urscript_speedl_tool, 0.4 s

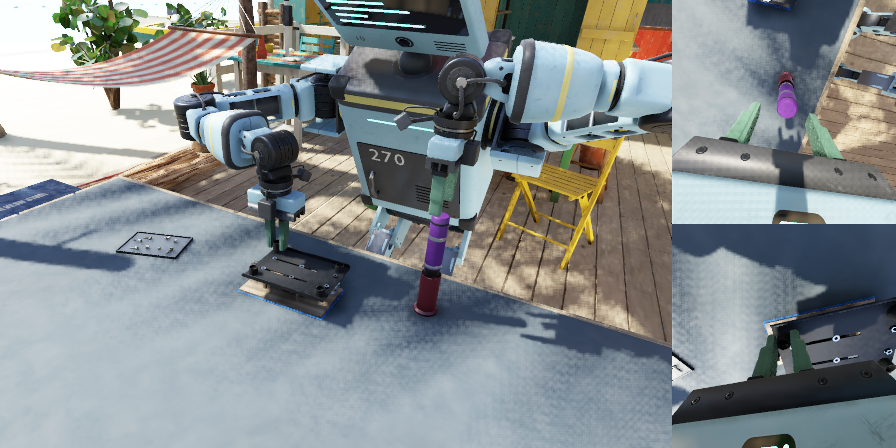R -109 489 823, 0 100 0, 90 0 -43, 19. L 198 323 704, 0 100 0, 48 1 88, 64. Base. Camera 566, 2 47 88, 100 -4 0

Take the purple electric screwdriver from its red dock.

speedl(in_tool([-0.001, -0.001, 0.022, 0.00, 0.00, 0.00]), a=5) # right
rq_move(234) # right
speedl(in_tool([0.000, 0.000, 0.000, 0.00, 0.00, 0.00]), a=5) # left
rq_move(107) # left
set_base([0.000, 0.000, 0.000])
